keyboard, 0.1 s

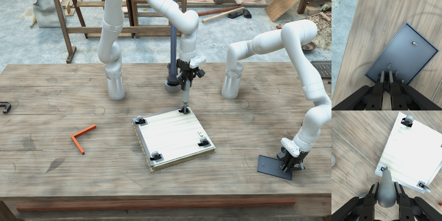R 98 815 1043, 2 100 -3, -72 0 -69, 34. L 530 1023 717, -13 99 -5, -35 0 94, 8. Camera 1812, 0 69 73, 100 0 0

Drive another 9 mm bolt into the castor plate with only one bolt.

R> f2 x10
